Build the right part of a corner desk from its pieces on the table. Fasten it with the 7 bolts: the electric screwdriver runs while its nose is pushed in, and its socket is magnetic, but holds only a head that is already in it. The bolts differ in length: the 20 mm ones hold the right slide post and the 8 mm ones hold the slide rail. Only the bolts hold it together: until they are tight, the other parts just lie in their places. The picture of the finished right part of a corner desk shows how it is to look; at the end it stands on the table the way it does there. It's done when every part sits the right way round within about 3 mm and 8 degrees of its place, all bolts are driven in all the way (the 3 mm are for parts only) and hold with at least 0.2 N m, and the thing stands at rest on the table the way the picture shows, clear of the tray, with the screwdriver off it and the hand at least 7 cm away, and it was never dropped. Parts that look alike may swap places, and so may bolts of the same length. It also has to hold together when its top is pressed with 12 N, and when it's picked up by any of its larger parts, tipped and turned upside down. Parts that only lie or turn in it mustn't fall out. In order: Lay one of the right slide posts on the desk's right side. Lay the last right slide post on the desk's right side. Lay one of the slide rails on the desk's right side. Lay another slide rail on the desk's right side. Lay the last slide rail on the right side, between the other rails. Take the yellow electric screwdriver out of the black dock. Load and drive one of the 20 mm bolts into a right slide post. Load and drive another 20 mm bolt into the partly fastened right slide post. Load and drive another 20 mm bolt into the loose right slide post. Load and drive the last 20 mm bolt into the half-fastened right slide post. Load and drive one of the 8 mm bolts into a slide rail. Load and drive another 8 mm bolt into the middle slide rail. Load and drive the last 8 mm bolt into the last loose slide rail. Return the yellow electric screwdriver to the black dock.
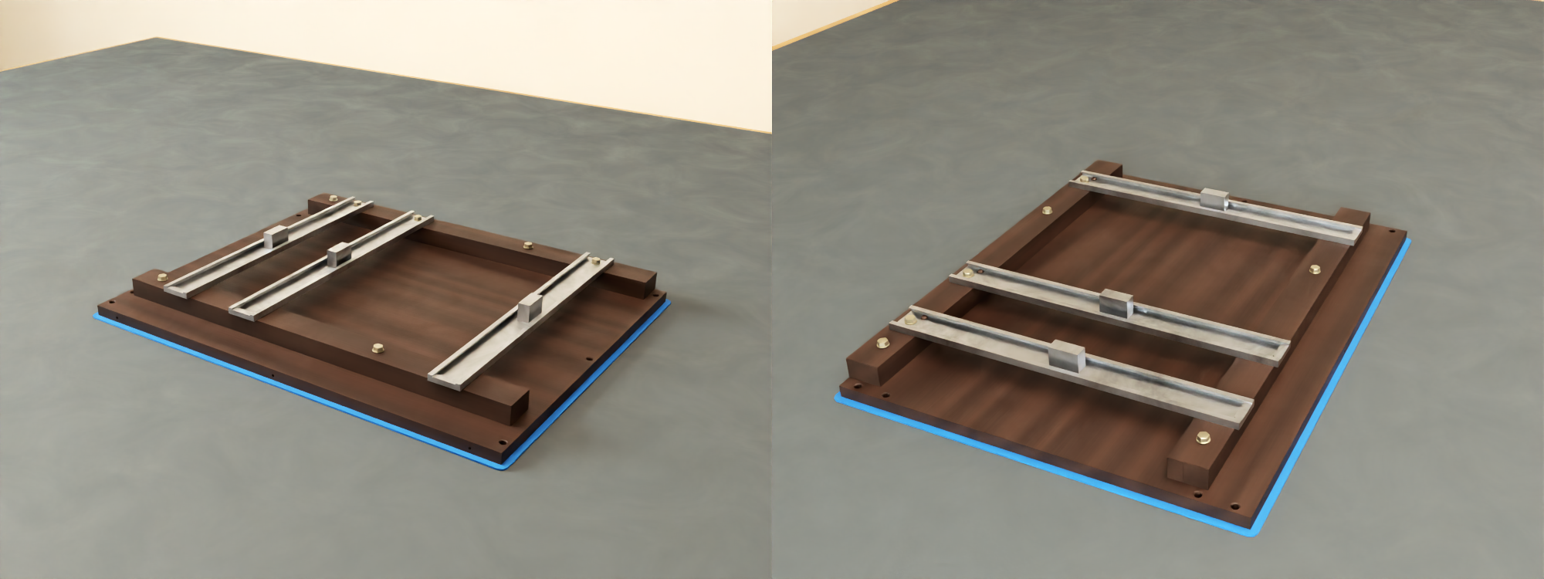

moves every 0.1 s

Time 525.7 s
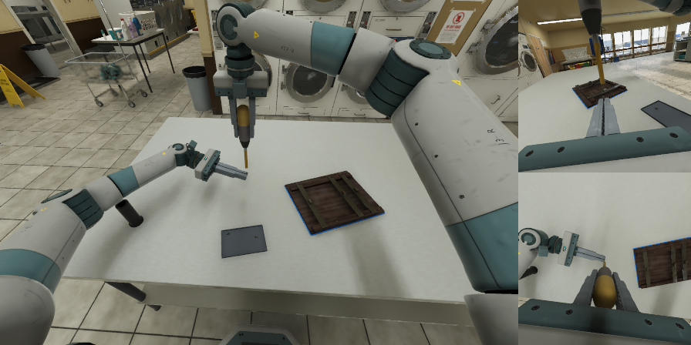C544 R486578373500600500600500495035e560524333 L486623374595520478478500403002e382595314

hold
hold
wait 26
R501499499
R501502500
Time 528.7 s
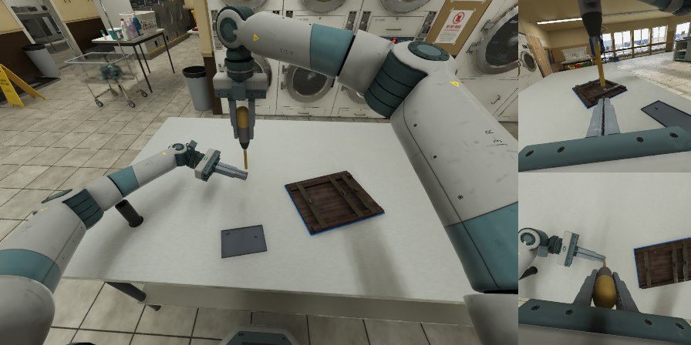C544 R485579373500600500600500495035e560525334 L486623374595521478477500403002e382595314

R502507501
R502512501
R501514501
R500512500
